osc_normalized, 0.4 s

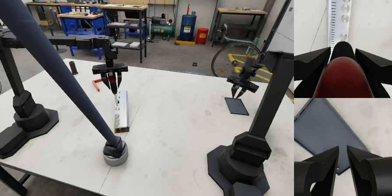R 490 -531 60, 4 2 -100, 55 84 3, 11. L 225 90 189, -1 -3 -100, -40 91 -2, 35. Camera -310 -211 571, 77 20 -60, 26 -97 1

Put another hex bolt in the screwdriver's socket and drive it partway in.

[0.052, -0.166, -0.149, -0.053, 0.015, 0.031, 0.68, 0.000, 0.000, 0.000, 0.000, 0.000, 0.000, 0.29]
